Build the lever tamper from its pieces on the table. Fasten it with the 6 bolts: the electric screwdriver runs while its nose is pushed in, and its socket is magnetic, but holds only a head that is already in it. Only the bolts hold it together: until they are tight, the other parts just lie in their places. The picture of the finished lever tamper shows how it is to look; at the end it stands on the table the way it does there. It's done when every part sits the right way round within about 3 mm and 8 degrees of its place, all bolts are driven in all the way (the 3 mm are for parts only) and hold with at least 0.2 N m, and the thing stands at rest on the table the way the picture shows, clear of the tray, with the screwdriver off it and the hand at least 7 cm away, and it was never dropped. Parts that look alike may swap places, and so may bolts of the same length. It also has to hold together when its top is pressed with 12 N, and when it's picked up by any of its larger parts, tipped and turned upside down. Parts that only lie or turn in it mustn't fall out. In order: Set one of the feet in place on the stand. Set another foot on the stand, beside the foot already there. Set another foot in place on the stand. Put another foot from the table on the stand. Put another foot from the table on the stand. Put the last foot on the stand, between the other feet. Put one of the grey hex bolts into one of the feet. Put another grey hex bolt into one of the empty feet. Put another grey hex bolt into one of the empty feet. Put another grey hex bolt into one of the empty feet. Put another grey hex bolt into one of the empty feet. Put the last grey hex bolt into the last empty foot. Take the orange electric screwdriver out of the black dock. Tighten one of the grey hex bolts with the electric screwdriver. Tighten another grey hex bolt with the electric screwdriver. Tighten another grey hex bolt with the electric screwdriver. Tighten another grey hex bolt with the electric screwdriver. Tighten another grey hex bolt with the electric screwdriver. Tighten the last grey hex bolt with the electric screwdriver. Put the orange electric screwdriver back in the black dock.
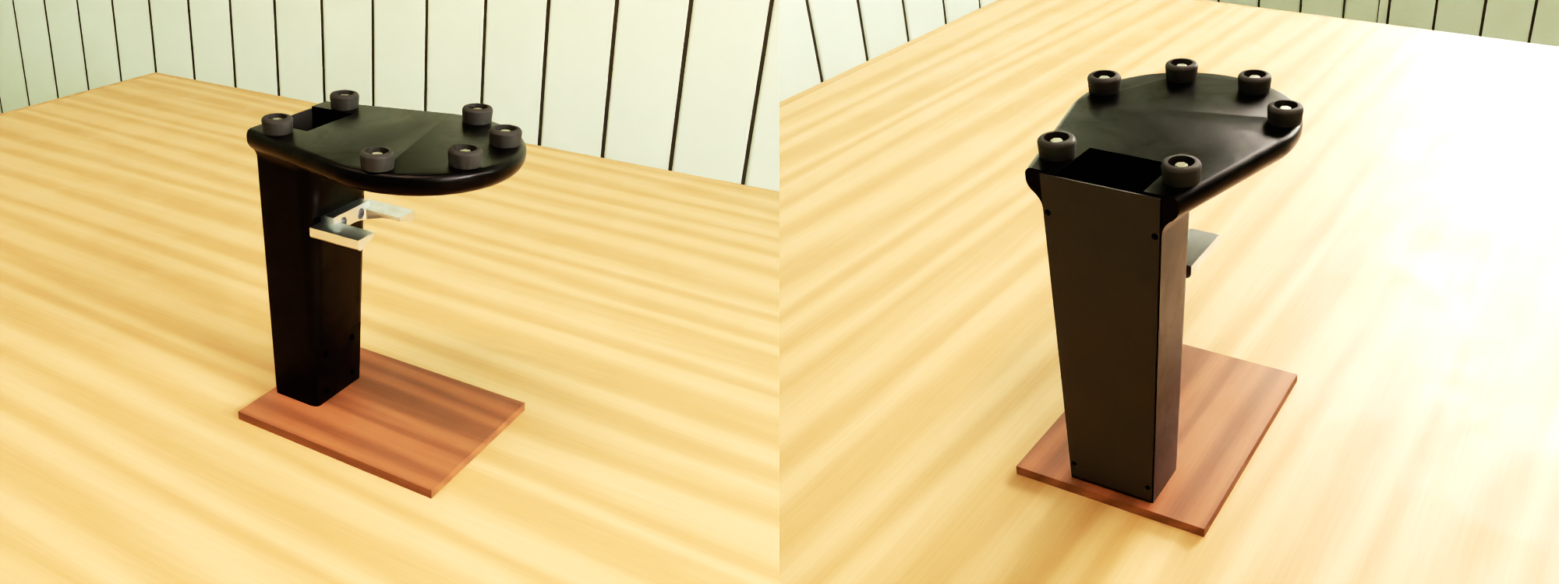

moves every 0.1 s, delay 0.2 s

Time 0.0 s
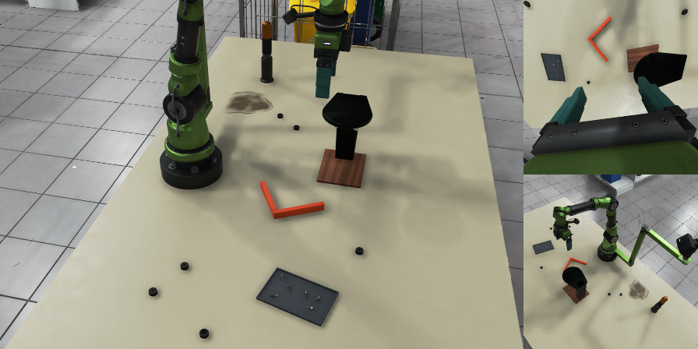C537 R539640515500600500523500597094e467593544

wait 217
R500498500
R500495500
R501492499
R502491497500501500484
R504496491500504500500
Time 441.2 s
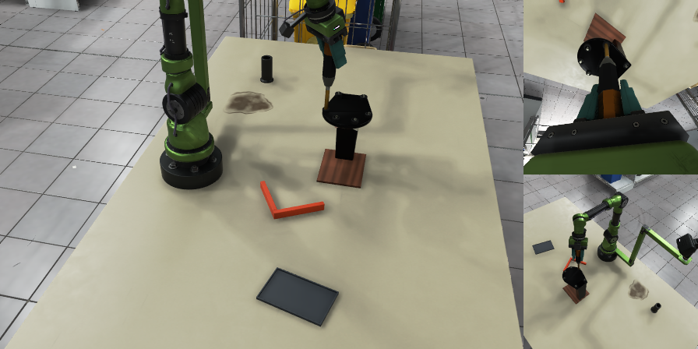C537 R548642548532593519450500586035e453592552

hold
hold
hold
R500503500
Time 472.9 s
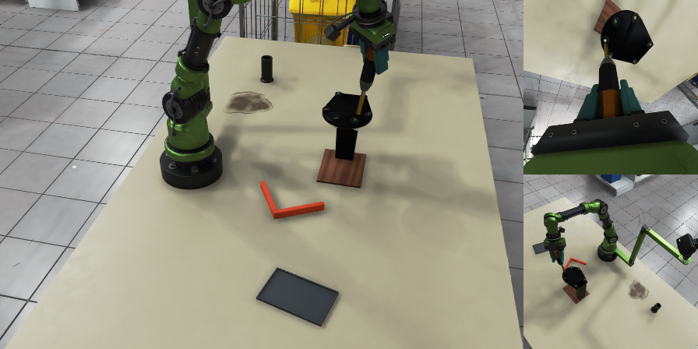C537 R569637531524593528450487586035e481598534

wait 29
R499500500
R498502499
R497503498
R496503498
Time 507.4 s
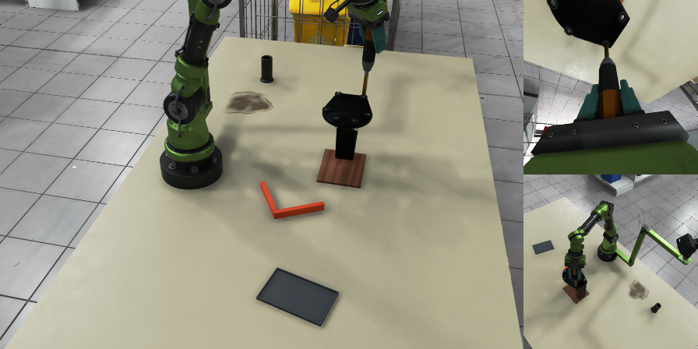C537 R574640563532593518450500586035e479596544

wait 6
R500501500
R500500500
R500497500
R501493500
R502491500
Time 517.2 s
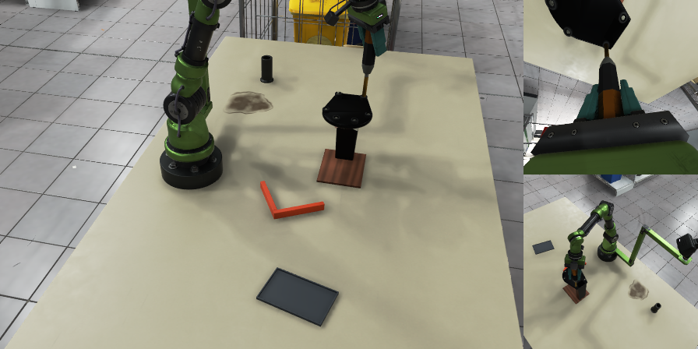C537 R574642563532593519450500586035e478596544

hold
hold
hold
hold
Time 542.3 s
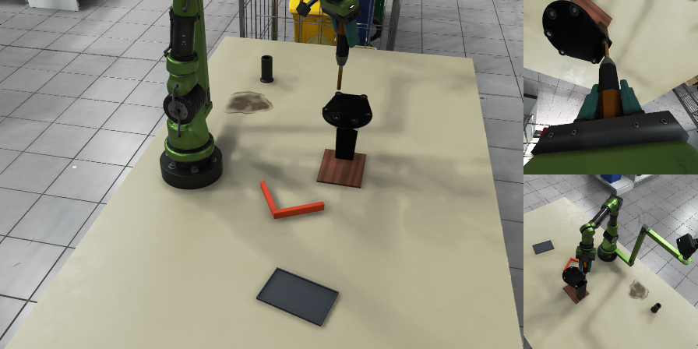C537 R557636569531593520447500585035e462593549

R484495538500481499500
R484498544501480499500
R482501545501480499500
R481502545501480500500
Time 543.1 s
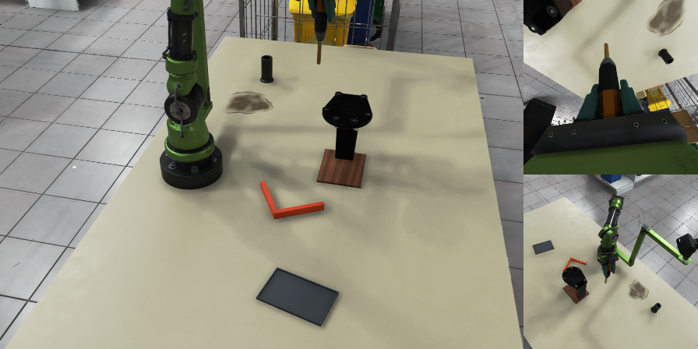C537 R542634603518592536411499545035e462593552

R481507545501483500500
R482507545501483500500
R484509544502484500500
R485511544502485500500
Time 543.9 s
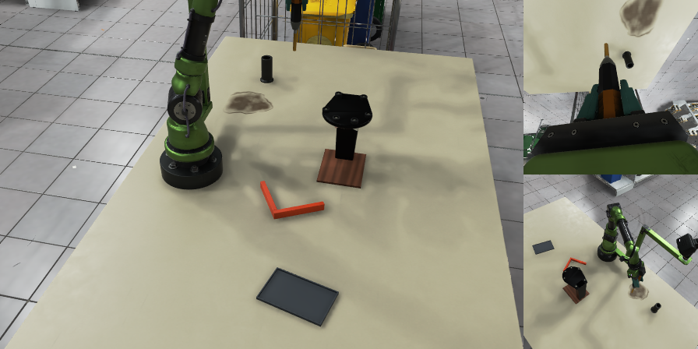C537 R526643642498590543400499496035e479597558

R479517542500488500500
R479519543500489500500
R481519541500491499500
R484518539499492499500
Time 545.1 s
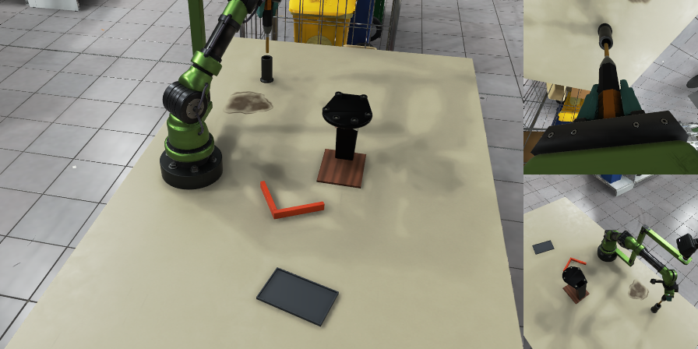C537 R506666686486593535407499464035e493617591

hold
hold
hold
hold
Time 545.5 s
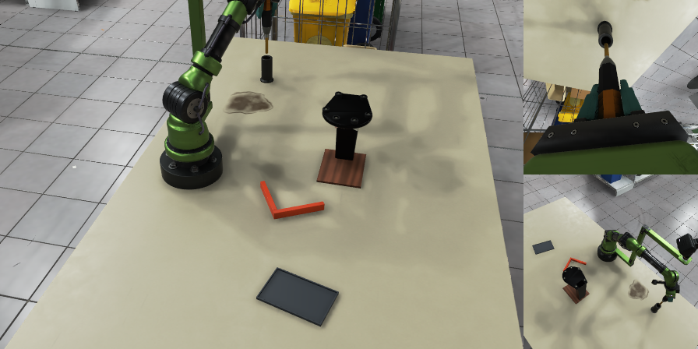C537 R505666687486593535407500464035e493617592

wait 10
R500500500
R500502500
R500507499
R501512499
R501517499
R500521500
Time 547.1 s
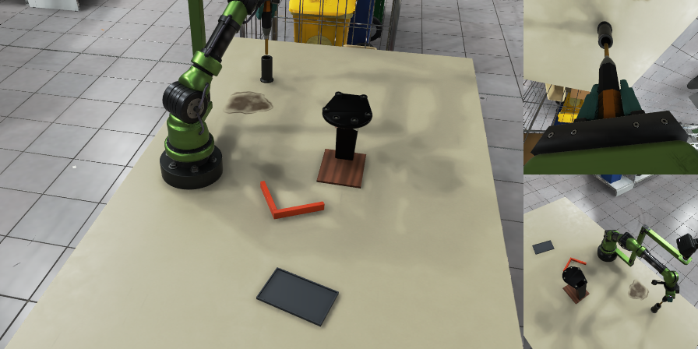C537 R505669686487593535407500464035e493617591

R500524500
R500525501
R500523501
R500519500
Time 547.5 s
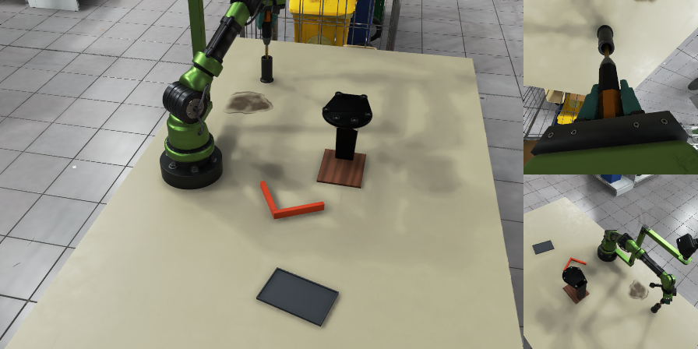C537 R506678686486593535407500464035e496619591

R500515499
R500511499
R500508500
R501506500
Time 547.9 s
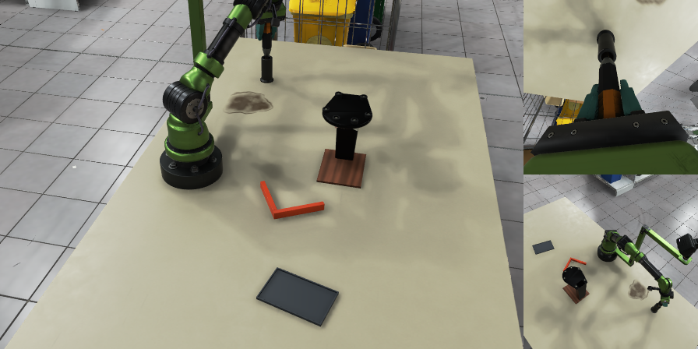C537 R506687687486593535407500464035e497621592

R500505499
R500503499
R500501500
R500500500
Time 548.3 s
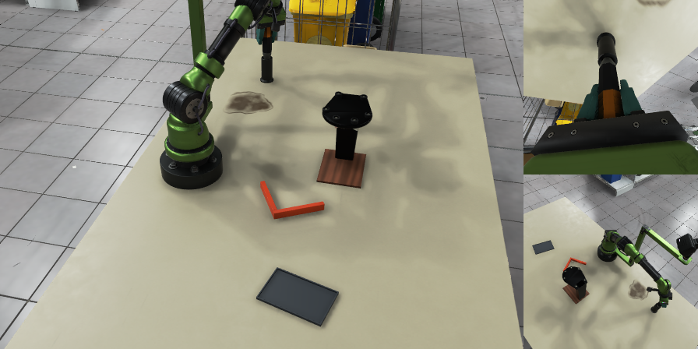C537 R506690686486593535407500464035e498621592

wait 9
R501500500500500500520
hold
hold
hold
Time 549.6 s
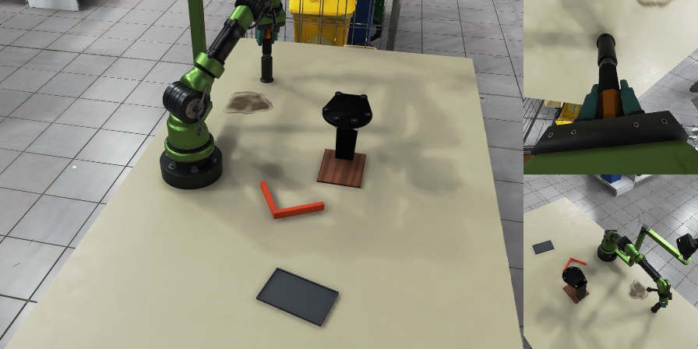C537 R506690686486593534407499464036e498621592

hold
hold
R499499500
R499495500
R499489499
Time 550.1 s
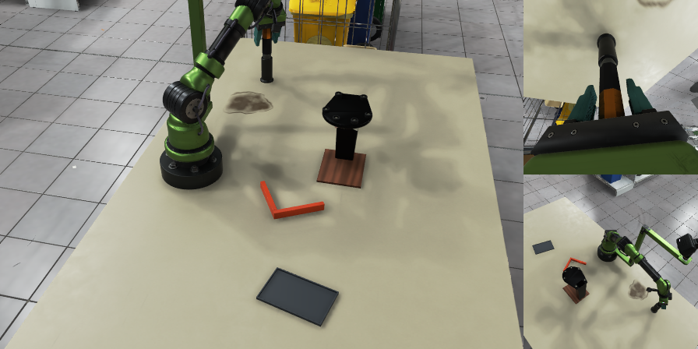C537 R506690686486593534407500464055e498621592

R500479500
R501471501
R500467501
R499465501
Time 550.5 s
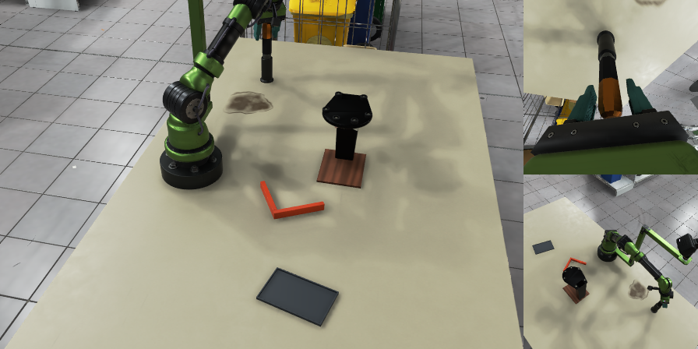C537 R506681686487593534407500464055e496619591

R499466501
R499471500e498500501
R501480499
R502489499
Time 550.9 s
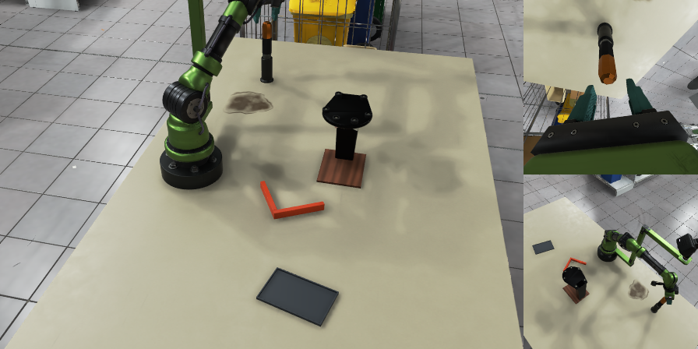C537 R505667687486593534407500464055e493618591

R500496499
hold
R500500500
hold
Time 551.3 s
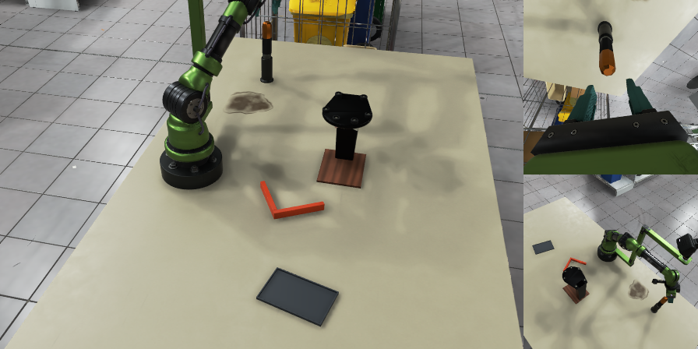C537 R506664686487593534407500464055e493617591

hold
hold
hold
hold
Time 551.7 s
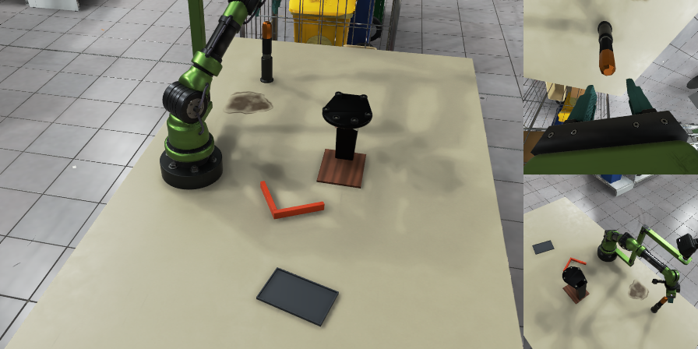C537 R506664686486593534407500464055e493618591

hold
hold
hold
hold
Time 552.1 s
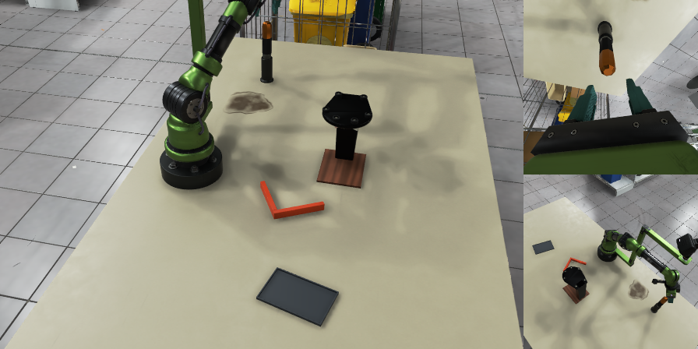C537 R506664686486593534407500464055e493618591

done
